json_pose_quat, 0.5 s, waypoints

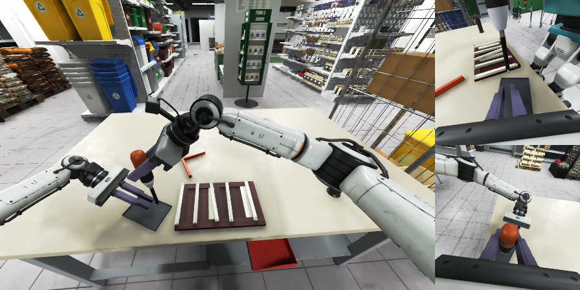R 442 193 232, 1 76 -65, 100 -2 0, 35. L 462 226 38, -20 -80 -57, -97 24 0, 16. Base. Head -4 38. Camera 156 -6 530, 79 -5 -62, -7 -100 0
{"right": {"position": [0.442, 0.193, 0.232], "rotation": [0.295, -0.648, -0.636, -0.300], "gripper": 0.035}, "left": {"position": [0.462, 0.226, 0.038], "rotation": [0.364, 0.545, -0.699, 0.285], "gripper": 0.016}, "base": [0.000, 0.000, 0.000], "head": [-0.068, 0.662]}

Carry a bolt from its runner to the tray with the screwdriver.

{"right": {"position": [0.453, 0.229, 0.218], "rotation": [0.290, -0.650, -0.633, -0.303], "gripper": 0.000}, "left": {"position": [0.461, 0.242, 0.035], "rotation": [0.368, 0.538, -0.704, 0.283]}}
